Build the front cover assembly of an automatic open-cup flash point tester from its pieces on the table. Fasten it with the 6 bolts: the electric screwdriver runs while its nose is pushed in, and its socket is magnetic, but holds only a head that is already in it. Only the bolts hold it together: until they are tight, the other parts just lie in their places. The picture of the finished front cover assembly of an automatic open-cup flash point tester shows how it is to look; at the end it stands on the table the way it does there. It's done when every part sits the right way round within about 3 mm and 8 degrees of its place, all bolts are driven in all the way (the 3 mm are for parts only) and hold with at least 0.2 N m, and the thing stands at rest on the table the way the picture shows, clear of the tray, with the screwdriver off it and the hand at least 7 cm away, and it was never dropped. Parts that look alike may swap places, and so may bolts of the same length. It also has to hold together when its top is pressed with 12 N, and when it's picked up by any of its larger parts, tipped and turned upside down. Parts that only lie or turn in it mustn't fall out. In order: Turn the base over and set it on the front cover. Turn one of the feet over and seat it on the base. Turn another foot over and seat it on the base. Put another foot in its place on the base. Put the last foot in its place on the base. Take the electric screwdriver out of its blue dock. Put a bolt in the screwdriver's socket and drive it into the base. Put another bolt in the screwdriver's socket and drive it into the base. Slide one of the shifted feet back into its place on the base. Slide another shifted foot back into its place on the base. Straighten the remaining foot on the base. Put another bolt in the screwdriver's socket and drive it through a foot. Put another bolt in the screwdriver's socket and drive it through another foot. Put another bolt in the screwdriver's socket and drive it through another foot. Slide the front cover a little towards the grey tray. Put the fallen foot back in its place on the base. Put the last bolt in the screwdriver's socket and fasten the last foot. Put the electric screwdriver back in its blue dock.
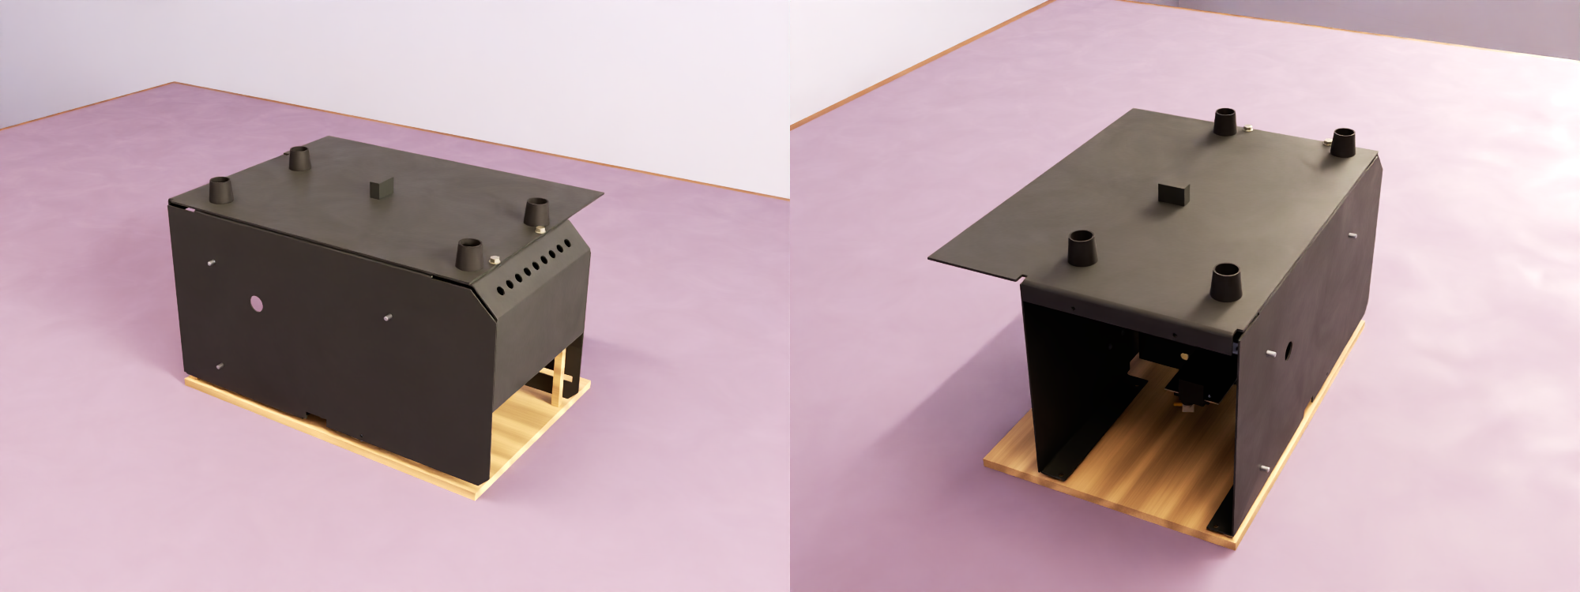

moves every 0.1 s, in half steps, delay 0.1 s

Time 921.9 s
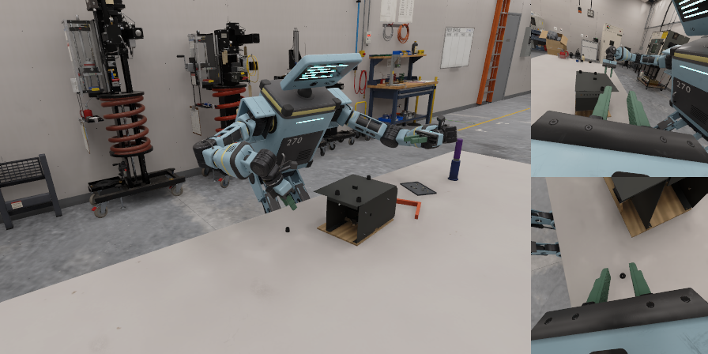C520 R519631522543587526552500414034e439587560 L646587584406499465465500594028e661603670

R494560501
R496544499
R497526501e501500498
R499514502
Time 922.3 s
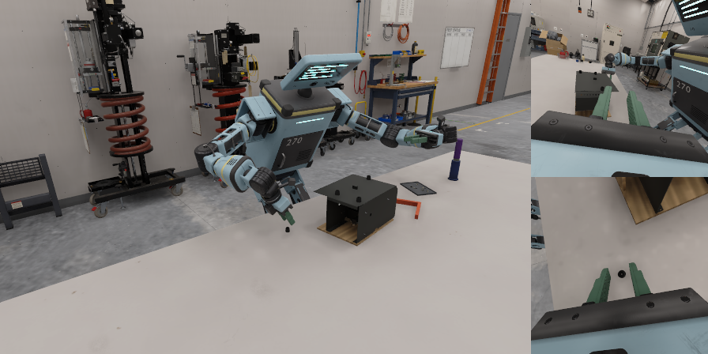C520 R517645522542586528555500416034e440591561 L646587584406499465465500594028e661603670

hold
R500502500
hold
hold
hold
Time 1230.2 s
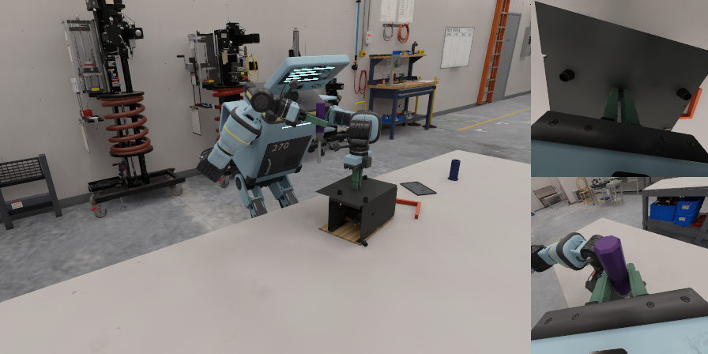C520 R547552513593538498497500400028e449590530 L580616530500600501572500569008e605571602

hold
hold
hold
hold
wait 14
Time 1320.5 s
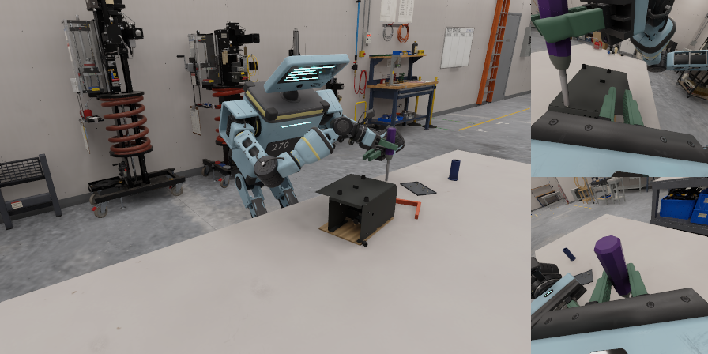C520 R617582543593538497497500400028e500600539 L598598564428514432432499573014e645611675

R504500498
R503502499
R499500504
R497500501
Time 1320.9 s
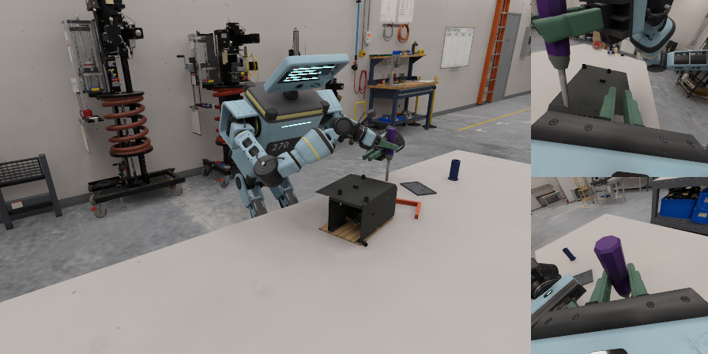C520 R618582543593538497497500400028e500600539 L598598564428514432432499573014e645611675

R498500496
R501500498
R503500502
R501500503
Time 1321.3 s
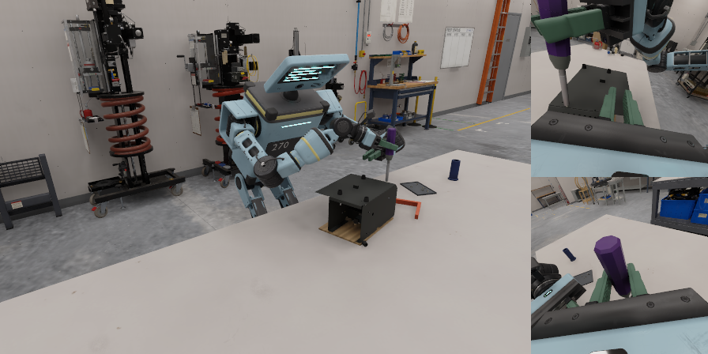C520 R617582543593537497497500400028e500601539 L598598564428514432432499573014e645611675

R496500502
R497500498
R501500496
hold
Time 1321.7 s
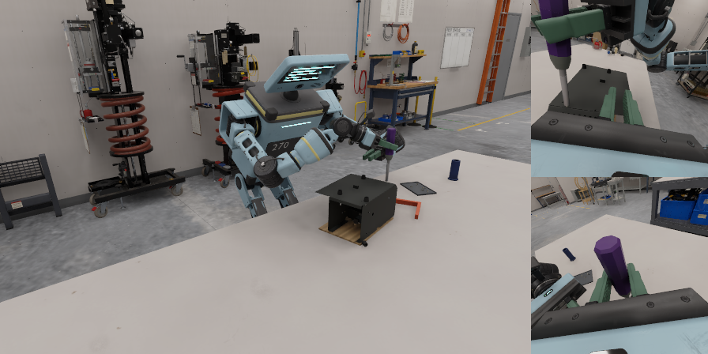C520 R617582543593537497497500400028e500601539 L598598564428514432432499573014e645611675

R502500501
R499500502
hold
hold
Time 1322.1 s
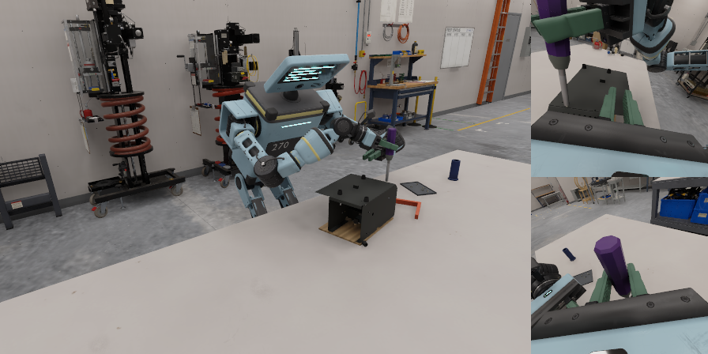C520 R617582543593538497497500400028e500601539 L598598564428514432432499573014e645611675

hold
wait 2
Re509516511
hold
hold
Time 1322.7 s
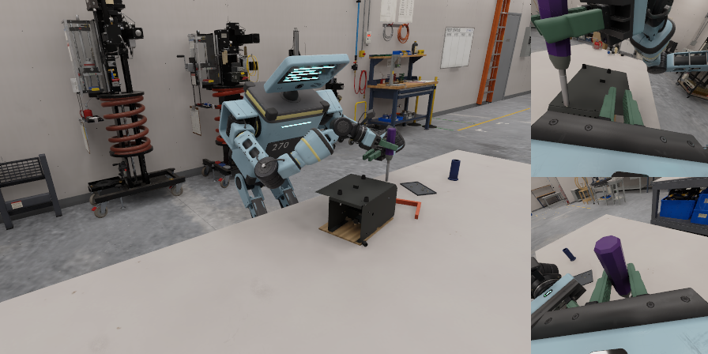C520 R617582543593537497497500400028e501602540 L598599564428514432432499573014e645611675

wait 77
R500502500
R500504500
R500506500
R500508500
hold
R500508500
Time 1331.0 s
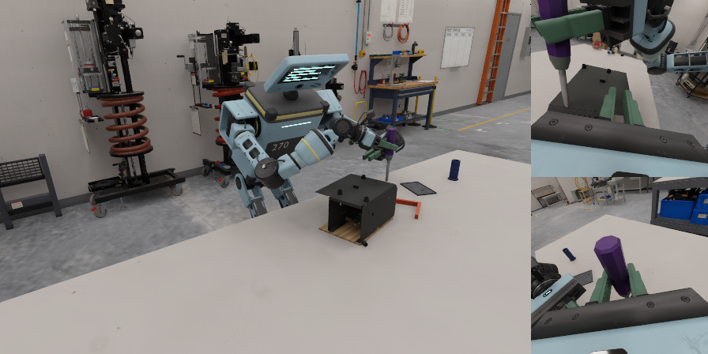C520 R617582543593537497497500400028e501603541 L598598564428514432432500573014e645611675

R500510500
hold
hold
hold
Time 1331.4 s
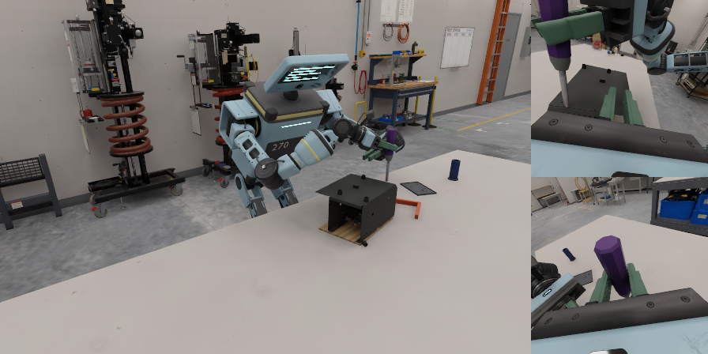C520 R617582543593537497497500400028e501603541 L598598564428514432432500573014e645611675

hold
R502510501
hold
hold
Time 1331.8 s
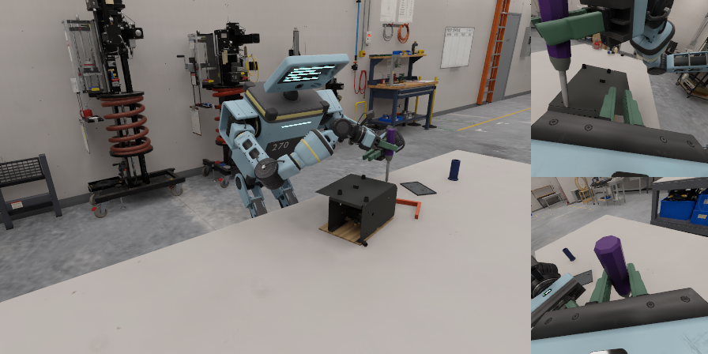C520 R617582543593537497497500400028e501603541 L598598564428514432432500573014e645611675

hold
R501510498
hold
hold
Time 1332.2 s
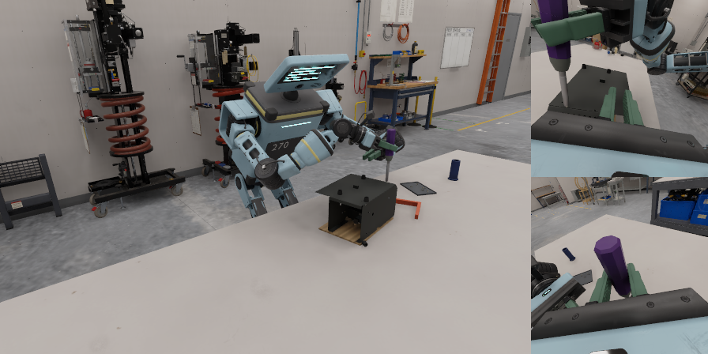C520 R617583543593537497497500400028e501603541 L598598564428514432432500573014e645611675

hold
hold
hold
R500510500
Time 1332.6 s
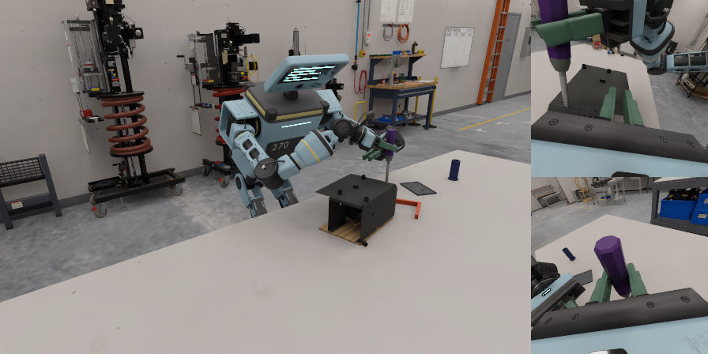C520 R617583543593537497497500400028e501604541 L598598564428514432432500573014e645611675

hold
hold
hold
hold
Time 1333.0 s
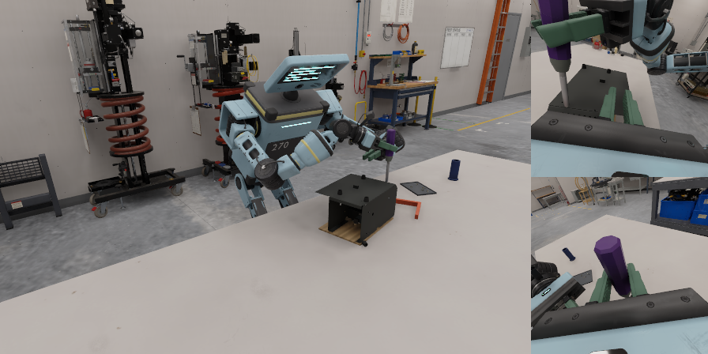C520 R617583543593537497497500400028e501604541 L598598564428514432432500573014e645611675

R503510499
hold
hold
hold
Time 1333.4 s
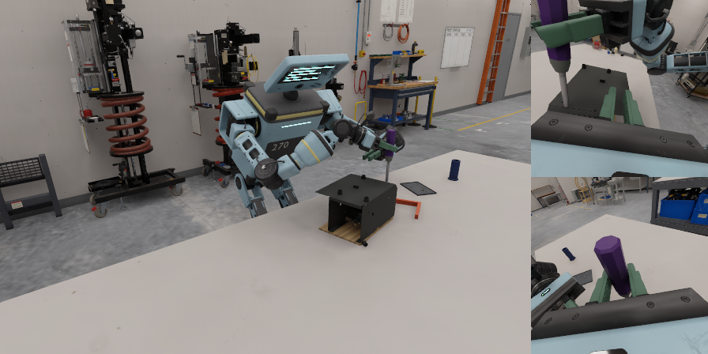C520 R617583543593537497497500400028e501604541 L598598564428514432432500573014e645611675

R500510500
hold
hold
hold
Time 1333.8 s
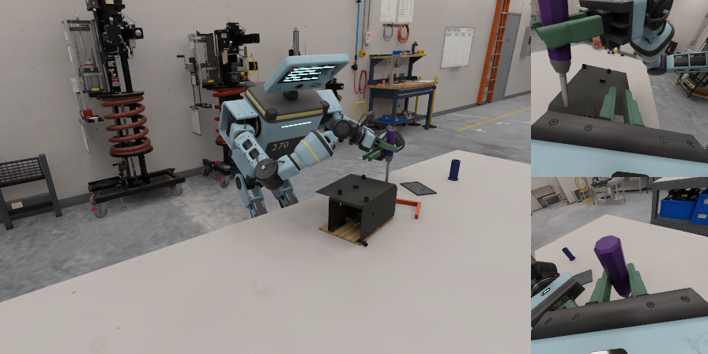C520 R617583543593537497497500400028e501604541 L598598564428514432432500573014e645611675

hold
hold
hold
R502510501
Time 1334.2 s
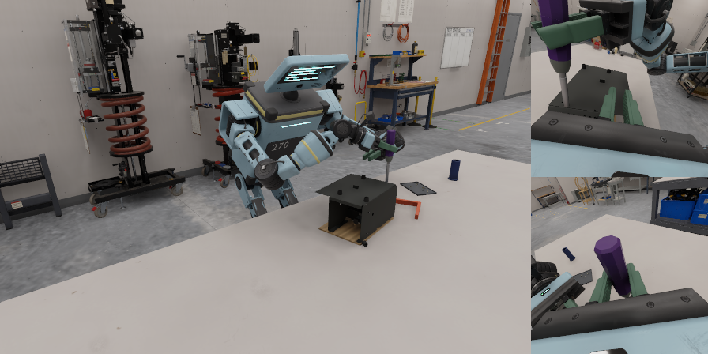C520 R617583543593537497497500400028e501604541 L598598564428514432432500573014e645611675

hold
hold
hold
hold
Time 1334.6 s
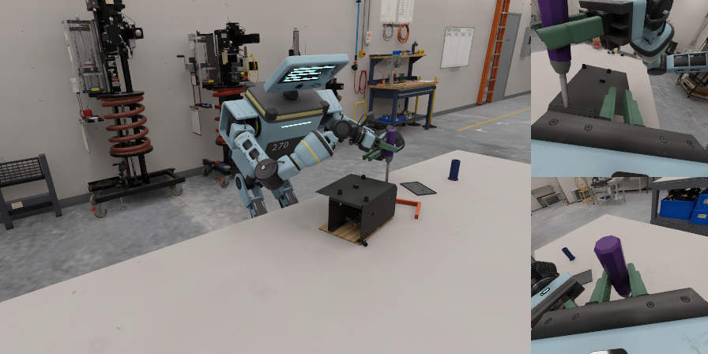C520 R617584543593537497497500400028e501604541 L598598564428514432432500573014e645611675

R500510500
hold
hold
hold
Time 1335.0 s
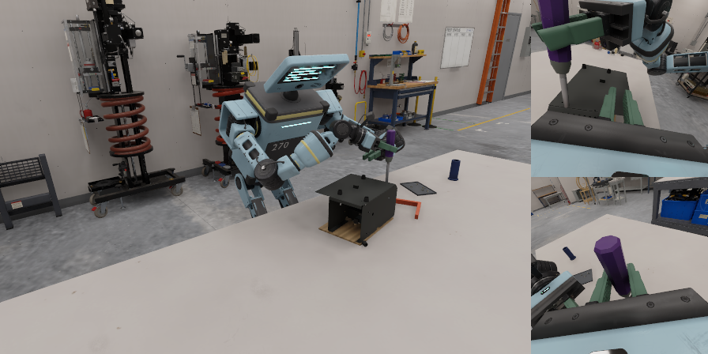C520 R617584543593537497497500400028e500604541 L598598564428514432432500573014e645611675

hold
Re510516514
hold
hold
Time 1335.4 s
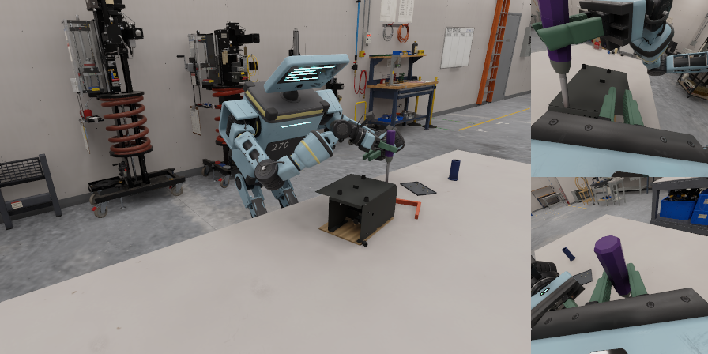C520 R617584543593537497497500400028e501605542 L598598564428514432432500573014e645611675

R501508498
R503504499
R502498501
R500496500
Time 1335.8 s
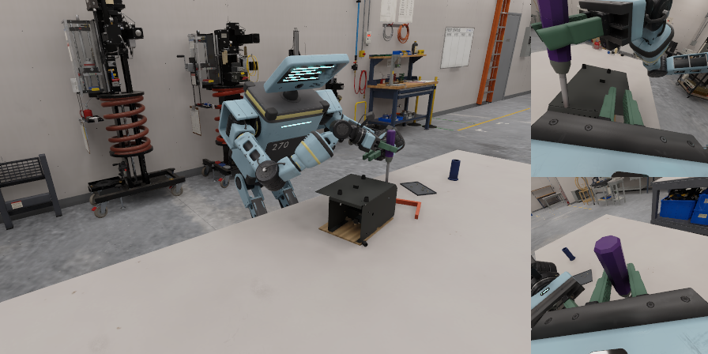C520 R617584543593537497497500400028e502606542 L598598564428514432432500573014e645611675

R500494500
R498490499
R497486501
R497482501
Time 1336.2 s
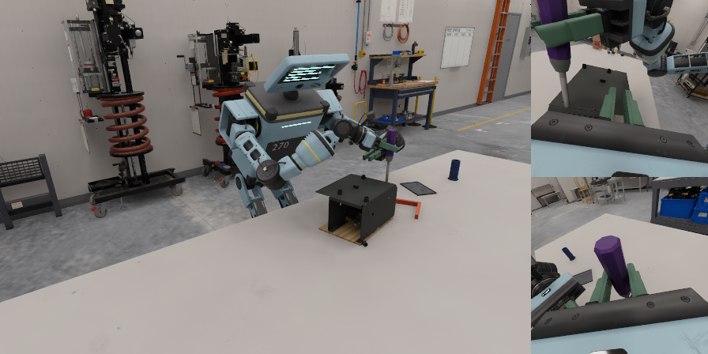C520 R617583543593538497497500400028e502605542 L598599564428514432432499573014e645611675

R499486502
R502490501
R502492501
R500494500
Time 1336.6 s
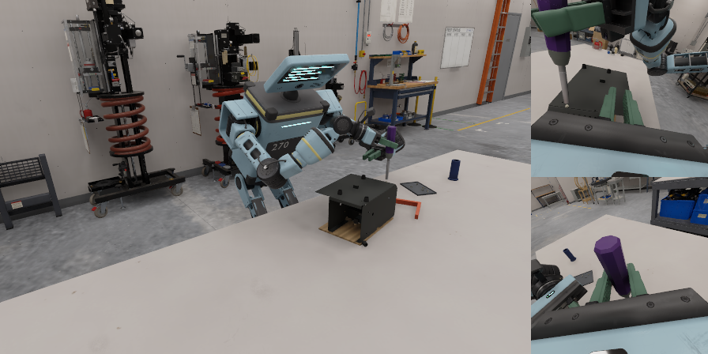C520 R617580543593538497497500400028e503603542 L598598564428514432432499573014e645611675

hold
R500500500
hold
hold
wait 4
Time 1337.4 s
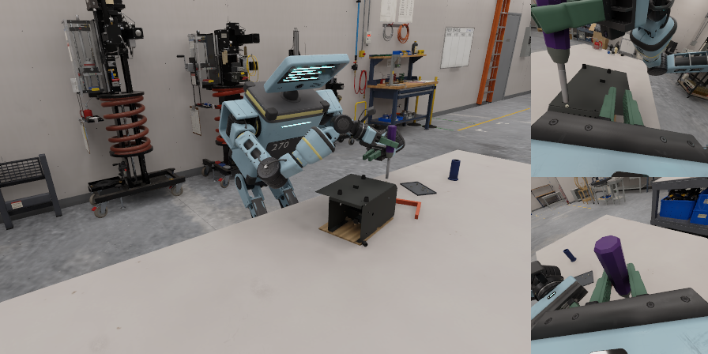C520 R617579543593538497497500400028e503603542 L598598564428514432432499573014e645611675

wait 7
L500500500500500500503
R500492500 L506504502501498498500
R498482499 L515508506506494495495
R500462500 L531518514512486489500
R501442503 L552530524520478482500
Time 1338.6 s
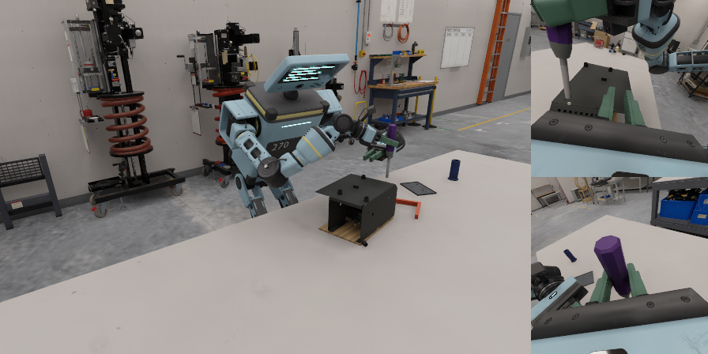C520 R617578543593538497497500400028e504602541 L599599564429516431430499572016e645610676

R501428503 L569540531528472478500
R498424499 L581544534532468476500
R497432498 L586548538536468476500
R497446501 L588550542539466479500
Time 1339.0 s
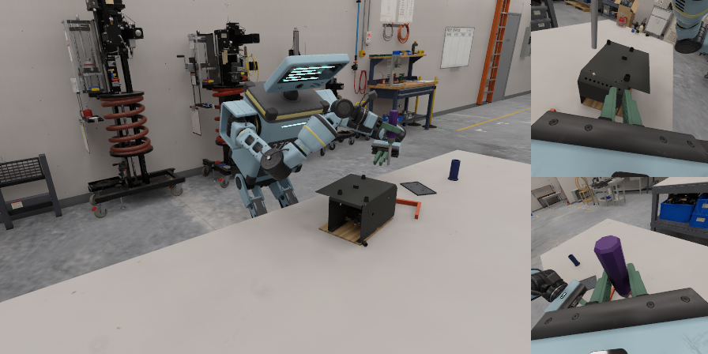C520 R617564543593538497497500400028e507592540 L613607570448540424417499556012e650598688

R500464500 L590548543540466481503
R501478503 L590546543541466482500
R502490501 L589548544542466485495
R500494500 L587548546542466488500
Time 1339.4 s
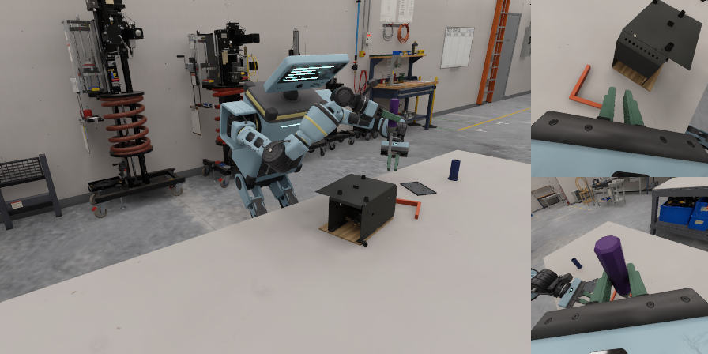C520 R617555543593538497497500400028e509587540 L633618579475568431406499533015e652590694

L586548548543466491500
L583546548543464494500
L581544549546464497500
L578544549546466500500
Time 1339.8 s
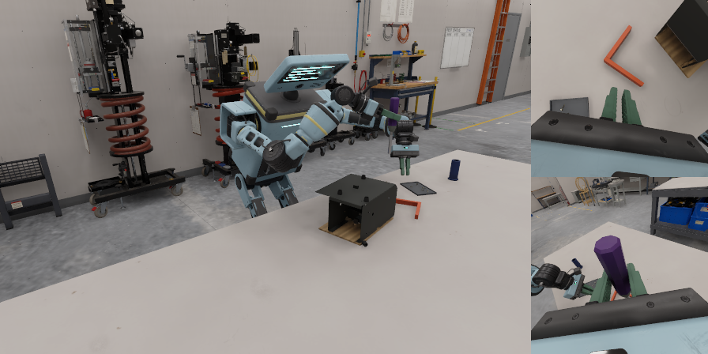C520 R617555543593538497497500400028e510586540 L652628590496588452400499507010e652588693

L576544548545468502500e505500465
R500500500 L573546548543468505500
L567544544539468507500
L557544537536472508500
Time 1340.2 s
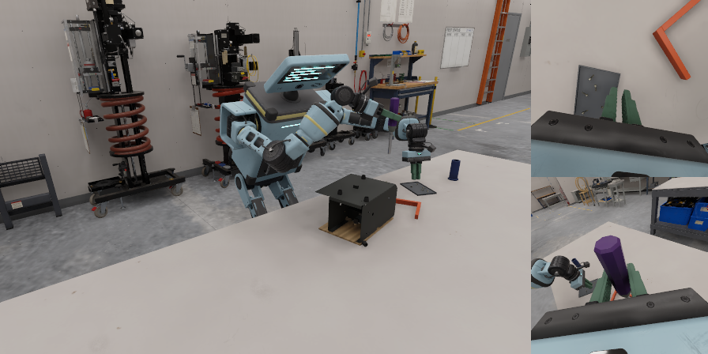C520 R617555543593538497496500400028e510586540 L669638600502599483402499481010e653588686

L539542527527480507500
L520536516517488504500
L509528508509494501500
L502518501
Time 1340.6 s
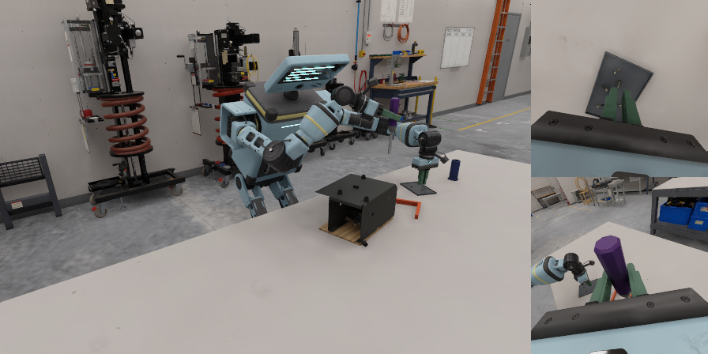C520 R617555543593538497497500400028e510586540 L678647607498600504406499465010e653591678

L498510499500500500500
hold
hold
L500500500
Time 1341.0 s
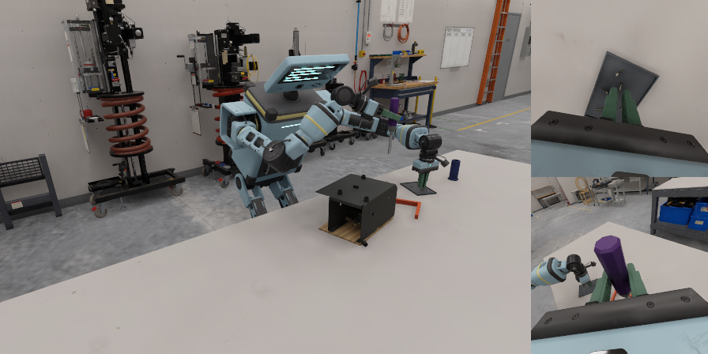C520 R617555543593538497497500400028e510586540 L678649607498600505407500464010e653592677

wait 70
L500502500
L499506502
L498508503
L498510503
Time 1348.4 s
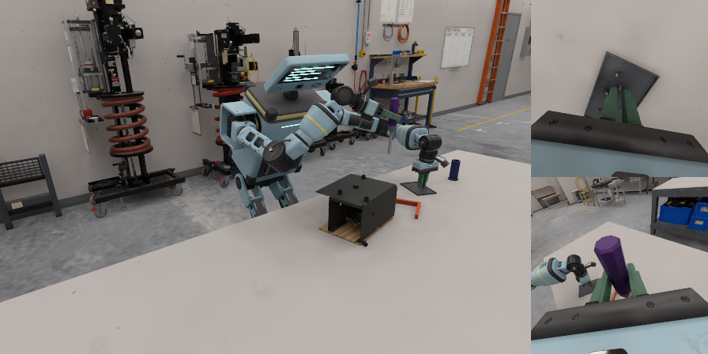C520 R617555543593538497497500400028e510586540 L678650607498600505407500464010e653592677

L499510502
L502510501
L502508501
L500508500
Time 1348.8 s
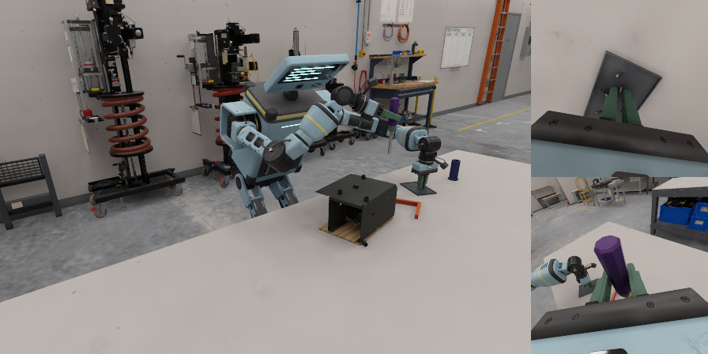C520 R617555543593538497497500400028e510586540 L678653608498600505407500464010e652593677

L500506500
L499504502
L499502502
L499504502
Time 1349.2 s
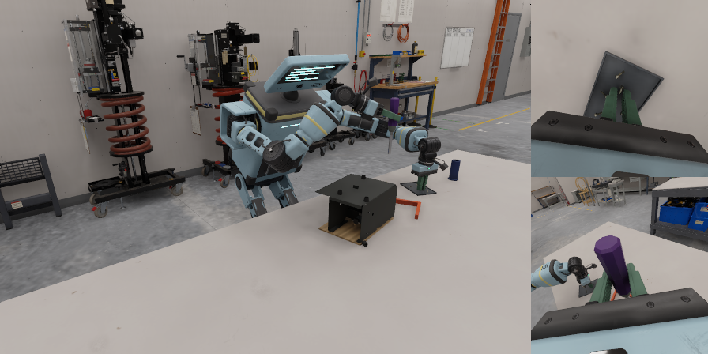C520 R617555543593538497497500400028e510586540 L678654608498600505407500464010e652593677

L500500500
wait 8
L500500500500500500497
hold
L500500500500500500497
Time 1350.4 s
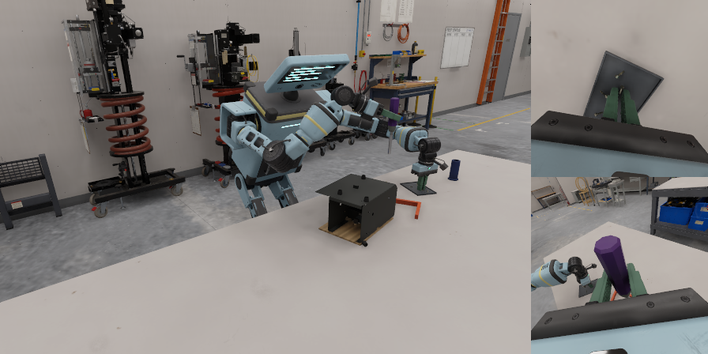C520 R617555543593538497497500400028e510586540 L678654608498600505407500464004e652593677

hold
hold
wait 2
L499500502500500500505
hold
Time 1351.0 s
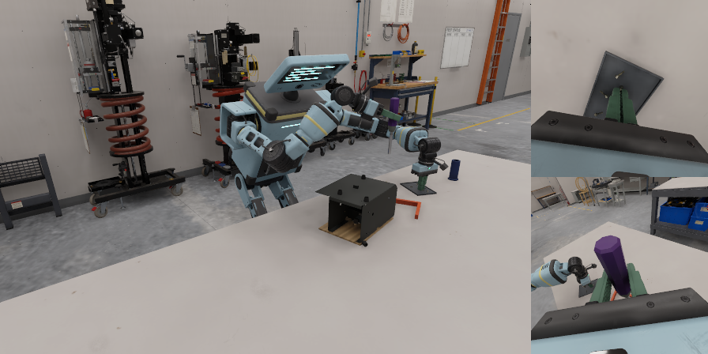C520 R617555543593538497497500400028e510586540 L678654608498600505407500464002e652593677

L500500500
hold
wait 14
R496498509 L497492498497502501500
R491496520 L492482494494506498500
